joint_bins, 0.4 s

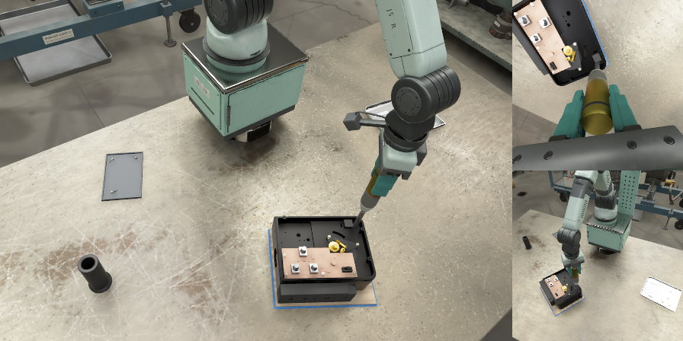R joints -7 31 -5 106 5 41 -47, 473 -4 239, 3 2 -100, -71 71 -1, 33. Camera 662 -489 829, -46 40 -80, 57 82 8

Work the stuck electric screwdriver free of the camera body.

133 132 131 122 131 135 123 0
